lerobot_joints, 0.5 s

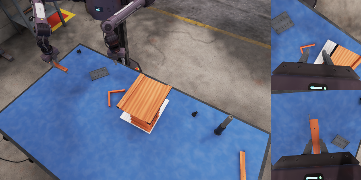R joints 113 29 -123 70 -77 26 59, 596 -241 245, 0 0 -100, -94 34 0, 24. L joints 123 28 -127 92 -76 25 -31, 525 205 257, -1 12 -99, -3 99 12, 45. Torso joints 733. Base. Camera 1343 507 1186, -55 -14 -83, -19 98 -4
{"right_j1.pos": 113.4, "right_j2.pos": 28.6, "right_j3.pos": -122.6, "right_j4.pos": 70.3, "right_j5.pos": -76.9, "right_j6.pos": 26.0, "right_j7.pos": 59.1, "right_grip.pos": 22, "left_j1.pos": 123.2, "left_j2.pos": 28.1, "left_j3.pos": -126.9, "left_j4.pos": 92.1, "left_j5.pos": -75.8, "left_j6.pos": 24.6, "left_j7.pos": -31.2, "left_grip.pos": 41, "t1.pos": 733.5, "forward.pos": 0.0, "left.pos": 0.0, "turn_left.pos": 0.0}

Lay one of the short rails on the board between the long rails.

{"right_j1.pos": 113.3, "right_j2.pos": 28.2, "right_j3.pos": -122.6, "right_j4.pos": 69.9, "right_j5.pos": -77.0, "right_j6.pos": 26.1, "right_j7.pos": 59.0, "right_grip.pos": 1, "left_j1.pos": 123.1, "left_j2.pos": 28.2, "left_j3.pos": -127.1, "left_j4.pos": 91.9, "left_j5.pos": -75.7, "left_j6.pos": 24.6, "left_j7.pos": -31.6, "left_grip.pos": 41, "t1.pos": 733.5, "forward.pos": 11.1, "left.pos": 27.2, "turn_left.pos": 0.0}
